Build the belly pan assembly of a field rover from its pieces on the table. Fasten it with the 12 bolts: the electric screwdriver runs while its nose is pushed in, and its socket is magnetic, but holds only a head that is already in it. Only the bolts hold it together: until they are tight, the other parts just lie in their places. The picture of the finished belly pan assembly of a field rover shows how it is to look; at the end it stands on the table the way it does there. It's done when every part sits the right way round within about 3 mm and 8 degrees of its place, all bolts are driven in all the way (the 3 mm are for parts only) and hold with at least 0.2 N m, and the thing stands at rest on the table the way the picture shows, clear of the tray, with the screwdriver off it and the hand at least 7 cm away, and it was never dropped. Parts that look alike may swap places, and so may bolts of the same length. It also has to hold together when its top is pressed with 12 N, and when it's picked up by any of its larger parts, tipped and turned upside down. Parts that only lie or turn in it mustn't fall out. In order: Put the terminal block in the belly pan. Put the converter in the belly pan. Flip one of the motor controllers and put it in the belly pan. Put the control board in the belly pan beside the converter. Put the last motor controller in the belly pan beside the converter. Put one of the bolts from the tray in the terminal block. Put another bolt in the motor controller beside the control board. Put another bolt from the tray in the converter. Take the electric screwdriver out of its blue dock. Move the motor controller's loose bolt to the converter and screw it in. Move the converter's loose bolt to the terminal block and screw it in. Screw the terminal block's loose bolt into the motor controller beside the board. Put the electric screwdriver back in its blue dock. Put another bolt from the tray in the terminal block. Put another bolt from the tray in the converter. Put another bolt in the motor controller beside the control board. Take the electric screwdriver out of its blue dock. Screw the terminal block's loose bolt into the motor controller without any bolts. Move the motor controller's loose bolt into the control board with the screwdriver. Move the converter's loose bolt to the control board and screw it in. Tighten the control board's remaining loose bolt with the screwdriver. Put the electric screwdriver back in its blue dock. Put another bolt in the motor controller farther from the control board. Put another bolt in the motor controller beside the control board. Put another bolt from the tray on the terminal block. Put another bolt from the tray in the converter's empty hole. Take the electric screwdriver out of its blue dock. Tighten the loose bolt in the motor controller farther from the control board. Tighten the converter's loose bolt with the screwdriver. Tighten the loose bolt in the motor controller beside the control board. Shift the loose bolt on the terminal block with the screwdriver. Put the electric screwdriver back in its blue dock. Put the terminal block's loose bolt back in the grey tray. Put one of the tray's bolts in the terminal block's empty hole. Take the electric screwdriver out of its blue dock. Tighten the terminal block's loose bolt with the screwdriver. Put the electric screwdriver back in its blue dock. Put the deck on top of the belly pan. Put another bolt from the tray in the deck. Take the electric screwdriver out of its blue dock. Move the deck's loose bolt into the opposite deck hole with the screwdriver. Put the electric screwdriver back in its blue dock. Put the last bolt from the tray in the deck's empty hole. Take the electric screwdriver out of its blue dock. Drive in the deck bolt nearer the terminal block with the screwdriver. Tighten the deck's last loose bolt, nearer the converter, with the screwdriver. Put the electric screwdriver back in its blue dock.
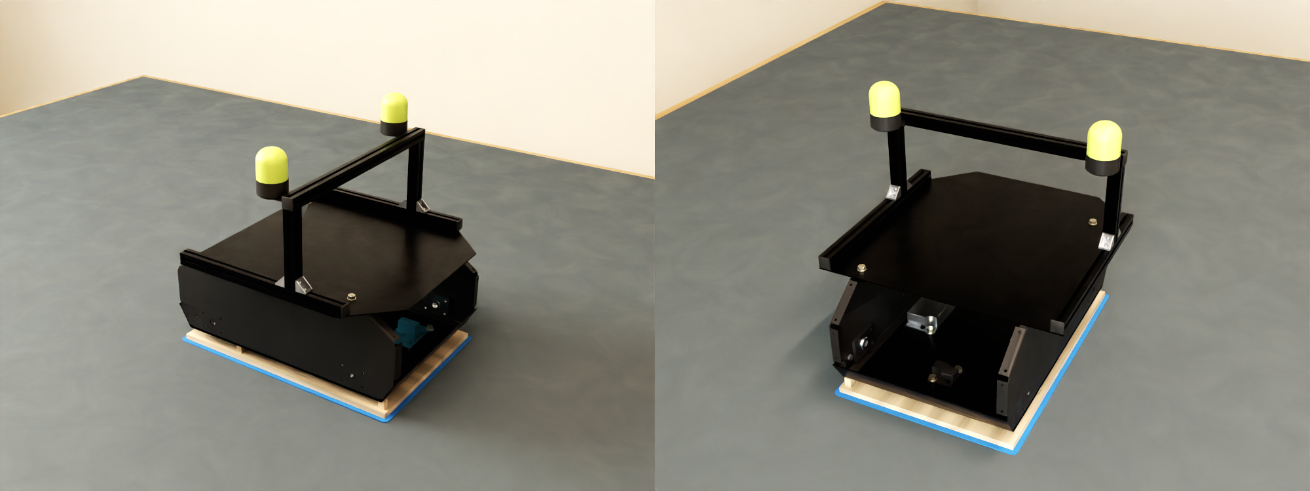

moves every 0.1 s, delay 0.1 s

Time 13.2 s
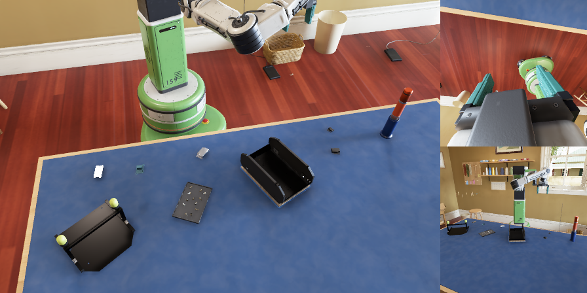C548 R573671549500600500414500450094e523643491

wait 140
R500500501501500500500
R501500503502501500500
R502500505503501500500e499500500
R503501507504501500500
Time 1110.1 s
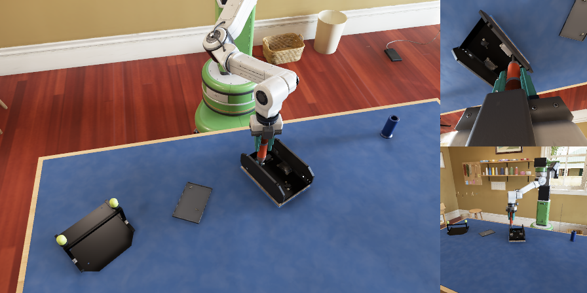C548 R539723446500600497401499490030e503675524

hold
hold
hold
hold
hold
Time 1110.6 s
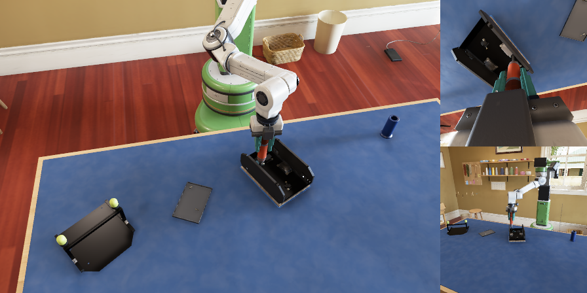C548 R539723446500600497401499490030e503675524

hold
hold
hold
hold
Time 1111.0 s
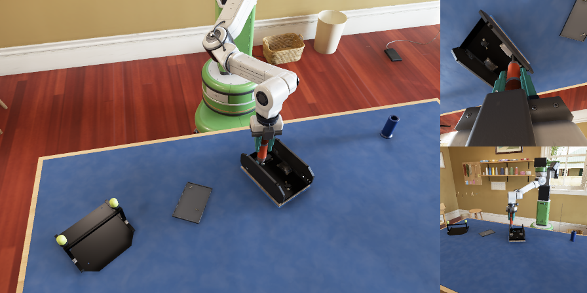C548 R539723446500600497401499490030e503675524

hold
hold
hold
hold
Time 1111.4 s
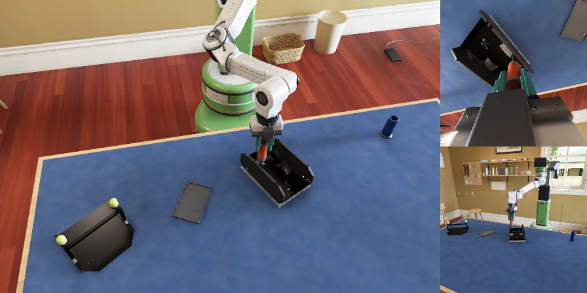C548 R539723446500600497401499490030e503675524

hold
hold
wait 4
R500497501
R499493502499500499500
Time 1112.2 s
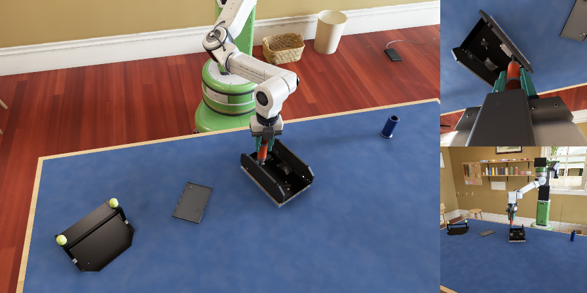C548 R539723446500600497401499490030e503675524

R500490503498500499500
R503489504497500499500
R505492505497500499500
R505496505497500498500
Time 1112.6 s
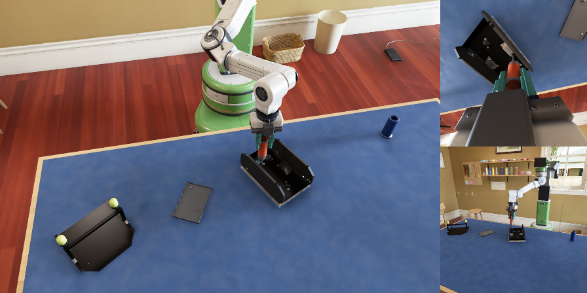C548 R540720447501600494401500490030e501675526

R504500504
R502502501499500499500
R501503500499500500500
R500503500
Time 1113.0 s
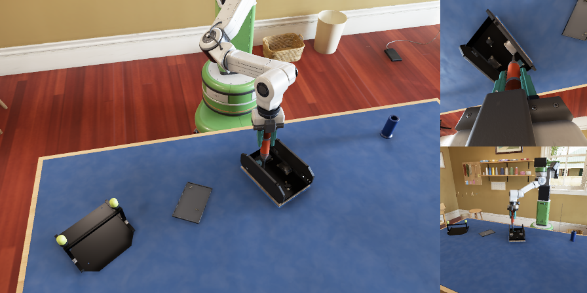C548 R542720448503600491401502489030e499678528

hold
R500500500
R500500500
hold
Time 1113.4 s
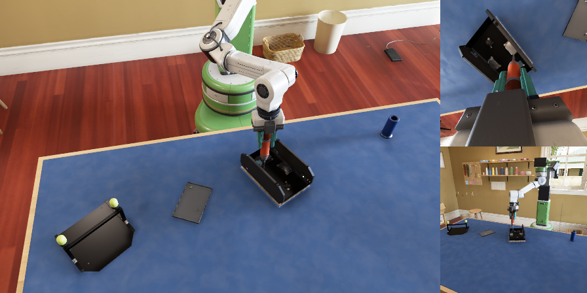C548 R542721448503600491401502489030e500678528

R499499500
R500499501
R500499501
hold
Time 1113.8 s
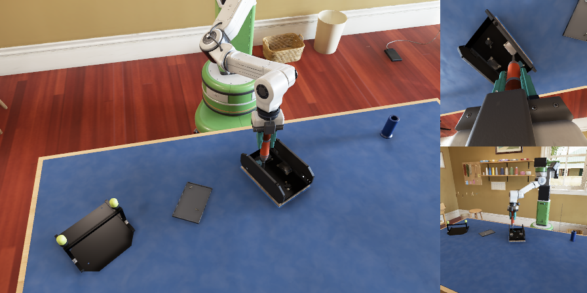C548 R542722448503600491401502489030e500678528

R499499500
hold
hold
R500499501
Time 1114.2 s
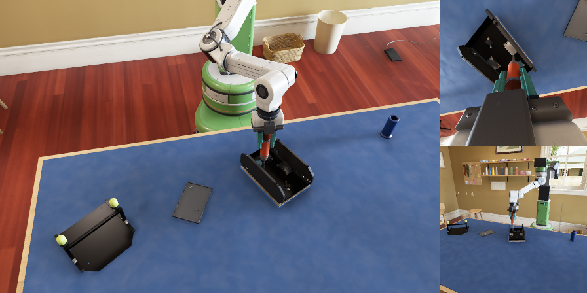C548 R541722448503600491401502489030e500678528

hold
hold
hold
hold
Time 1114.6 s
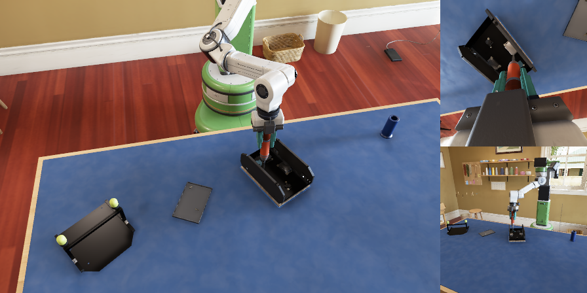C548 R541722448503600491401502489030e499678528

hold
R499500502499500500500
R496500507495500498500
R494501511492500496500
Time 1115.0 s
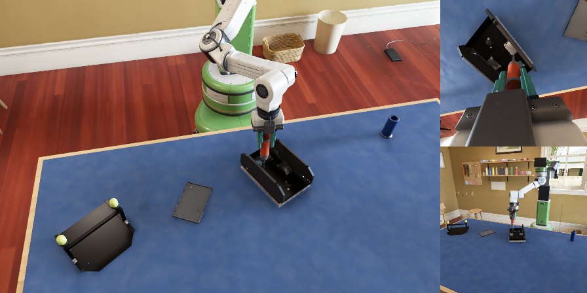C548 R541722449503599490401502489030e499679529

R493502512491500495500e481518525
R494502512492500496500
R495502512492500496500
R495503512492500496500
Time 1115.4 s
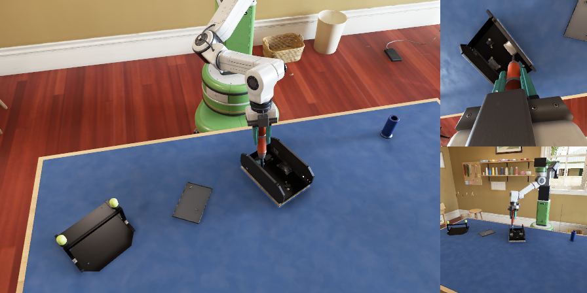C548 R538723454510596475401508489030e490689542

R495503512491499496500
R494504512491499495500
R494504511492500495500
R495505510491500496500
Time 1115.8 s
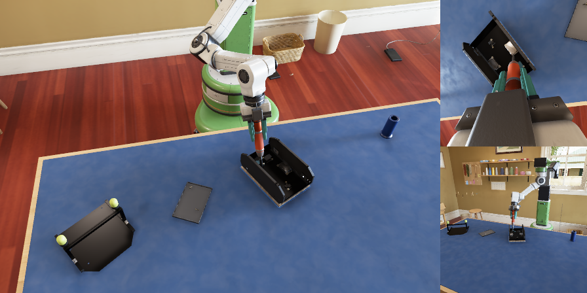C548 R536724458516592464402512487030e488696551

R496505510492500496500
R496504510492500496500e500517527
R496504508494500497500
R497503506495500498500
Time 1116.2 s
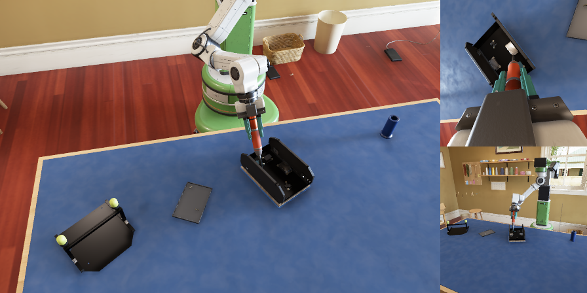C548 R534727462522585452403517485030e488704564

R498503505496500498500
R498503504497500498500
hold
hold
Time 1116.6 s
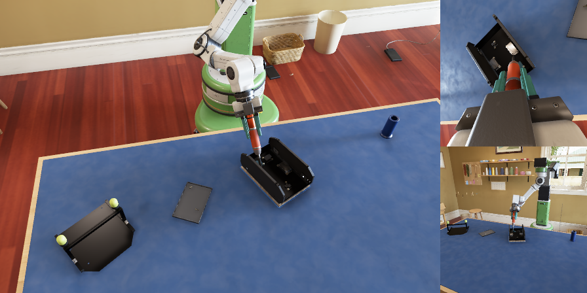C548 R533728464525581447403519484030e489709571

hold
R500500500500500500500
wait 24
R501498499501500501500
R502495495505500502500
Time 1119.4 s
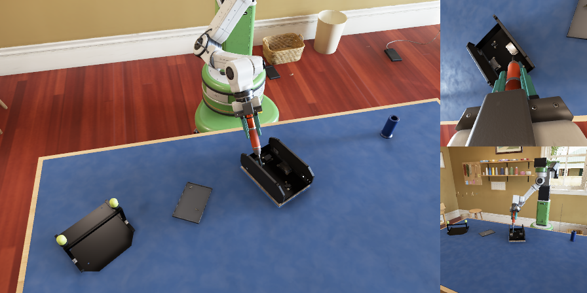C548 R533728464525581447403519484030e489709571

R504493491508500504500
R505492490509500505500
R506493489510500505500
R506493487511500505500
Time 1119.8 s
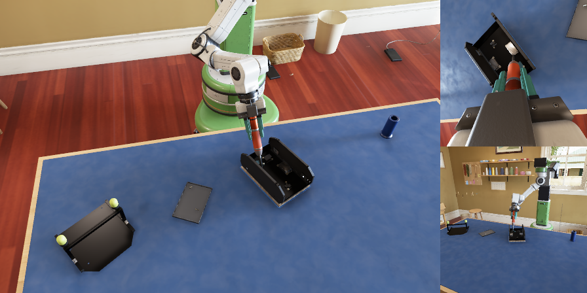C548 R535726461520588456402515486030e488703561

R506494487512500506500
R506495487512500506500
R506496488511501506500
R506497489510501506500
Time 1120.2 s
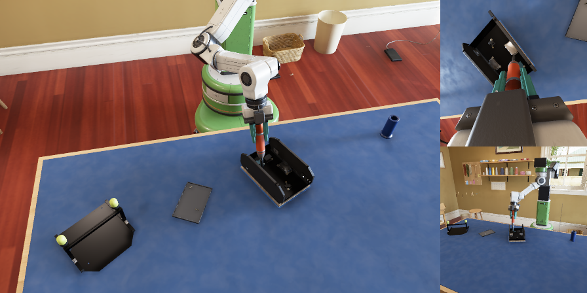C548 R538723455513595472401510488030e490692545

R506497490509500505500e511477473
R505498489510500505500
R505498489510500505500
R505499490508500505500
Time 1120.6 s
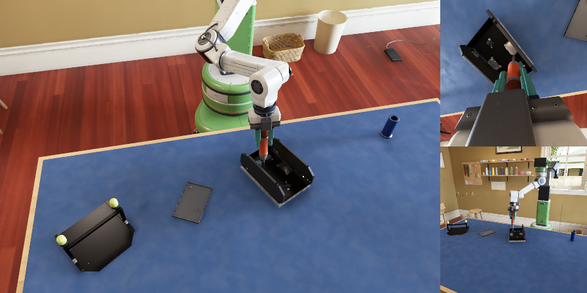C548 R541722450506599486401504489030e495682533

R505499491507500504500
R504499491507500503500
R503499493505500503500
hold
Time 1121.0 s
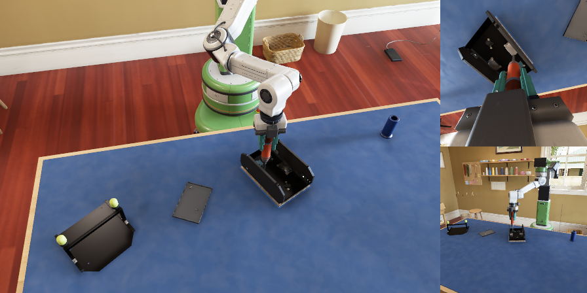C548 R543722445500600496401500489030e503675524

hold
hold
R500499500500500500500
hold
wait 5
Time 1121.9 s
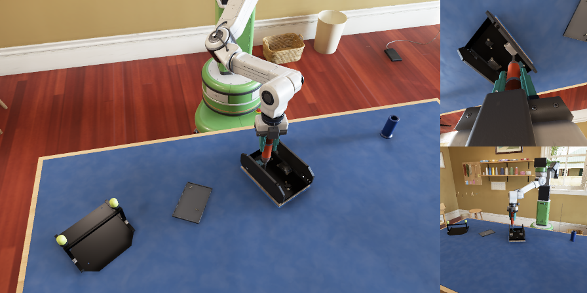C548 R543722445500600497401499489030e505674523

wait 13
R500500500
hold
hold
hold
hold
hold
hold
hold
hold
R500501500
hold
R500502500
R500503500
hold
hold
R500502500
R500503500
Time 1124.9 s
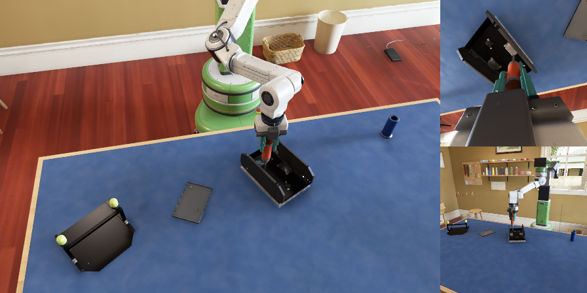C548 R543722445500600497401499489030e505674523

hold
hold
hold
hold
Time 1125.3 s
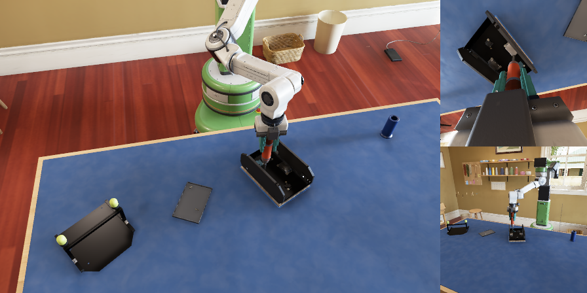C548 R543722445500600498401500489030e505674523

R500503500
hold
hold
hold
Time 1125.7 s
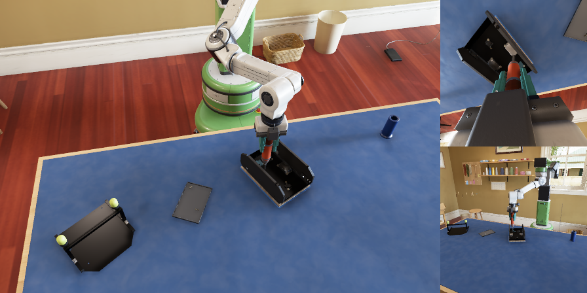C548 R543723445500600498401500489030e505674523

R500503500
hold
hold
R500503500
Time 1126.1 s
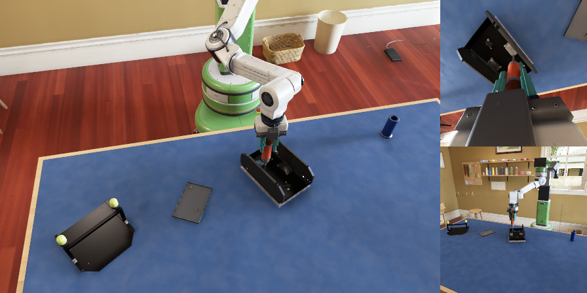C548 R543723445500600498401500489030e505674523

hold
hold
hold
hold
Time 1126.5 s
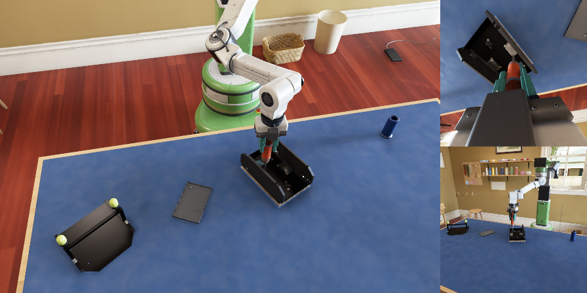C548 R543723445500600498401500489030e505674523

R500503500
hold
hold
hold
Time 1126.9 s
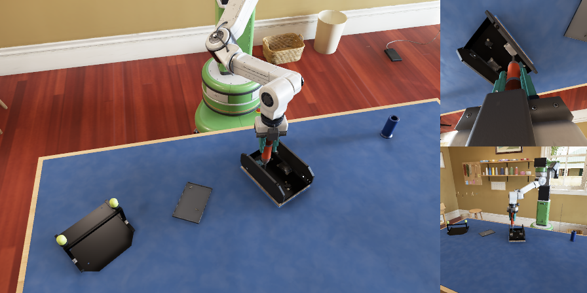C548 R543723445500600498401500489030e505674523

R500503500
hold
hold
hold
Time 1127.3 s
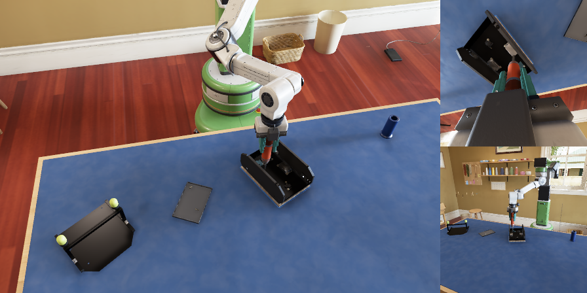C548 R543723445500600498401500489030e505675523

hold
hold
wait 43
R500501500
R500497500
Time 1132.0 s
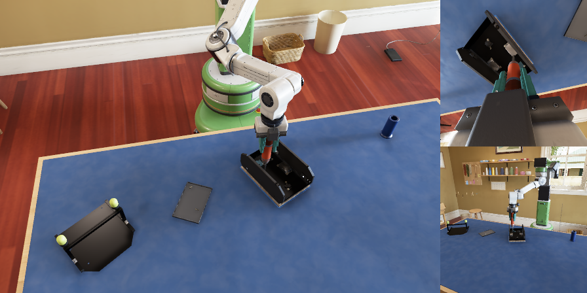C548 R543723445500600498401500489030e505674523

R500491500
R500484500
R504477498
R516482494498500499500
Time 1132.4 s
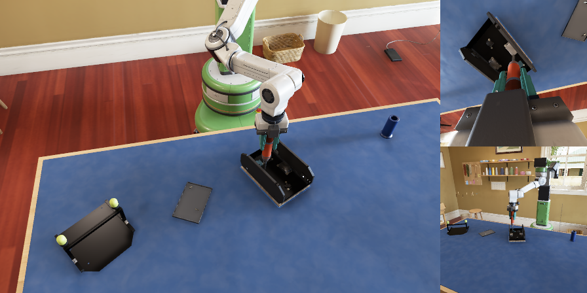C548 R543719445500600497401499490030e505673522

R528489489497500499500
R535495486497500499500
R535498485497500498500e523493488
R529499488497500498500
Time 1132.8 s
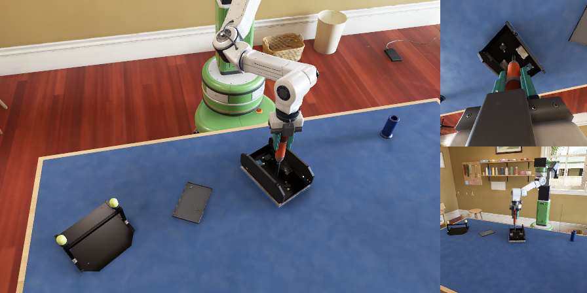C548 R555715440501600494401501489030e511671518

R520498492497500499500
R510498496
hold
hold
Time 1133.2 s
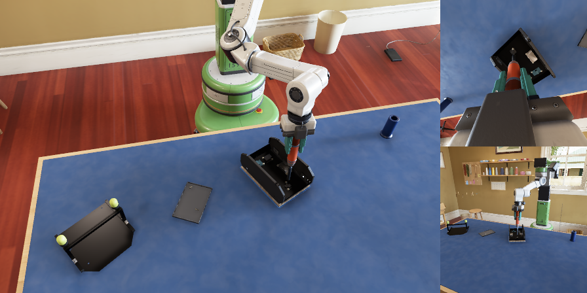C548 R562715437503600491401502490030e517669516

hold
hold
hold
hold
hold
hold
R500499500
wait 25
R496503501
R490509501501500501500
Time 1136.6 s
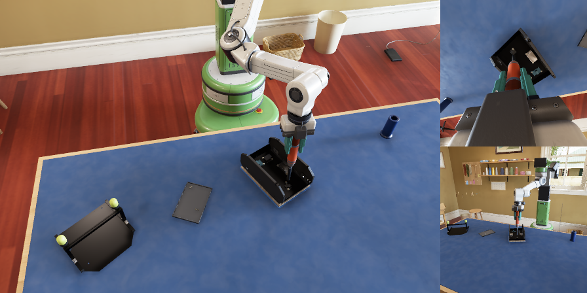C548 R562715437503600491401502489030e517669516

R492512500503500501500
R498511498503500501500
R502509497503500501500
R501507497502500501500
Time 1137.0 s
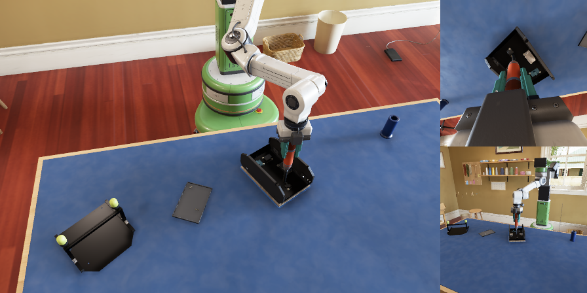C548 R560721436501600494401501489030e519670516

R501505498501500501500
R500503499
R500501500
R500500500
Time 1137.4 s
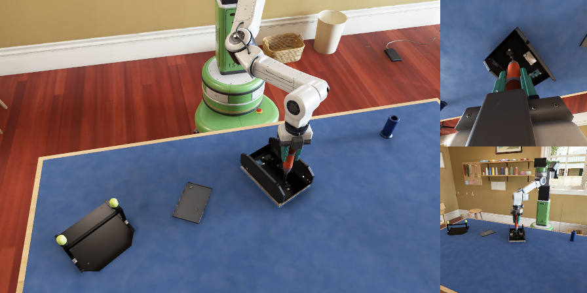C548 R560723436500600496401500490030e522670515

R500500500
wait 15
R500496501
R500492502499500500500
R502489503497500499500
R505490505497500499500
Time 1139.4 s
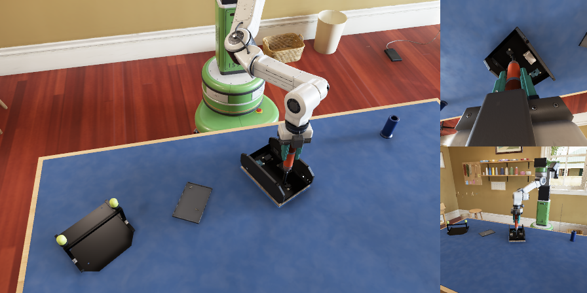C548 R561721436501600494401500490030e520670515

R506494506497500499500e491502504
R506497505497500499500
R503501502498500499500
R501503500
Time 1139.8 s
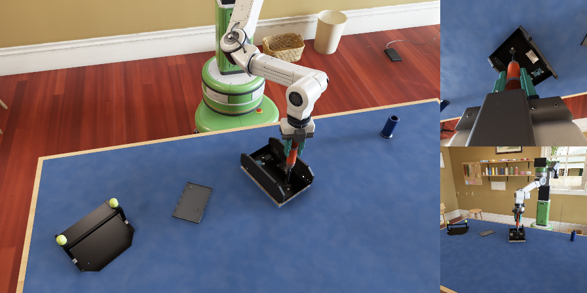C548 R563720438502599490401501490030e517672517

R500503500
hold
R501500501
hold
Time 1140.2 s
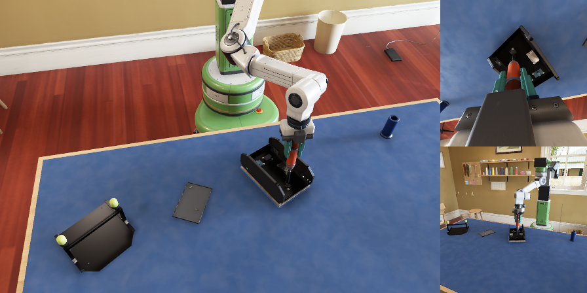C548 R563721438502599490401501490030e517672517

R499500500
hold
R499500501
R501501501
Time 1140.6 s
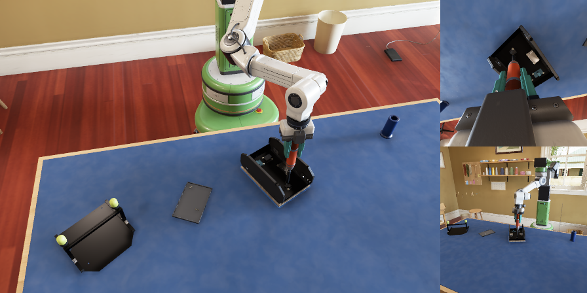C548 R563721438502599490401501490030e517672517

R501501501
R500501501
hold
hold
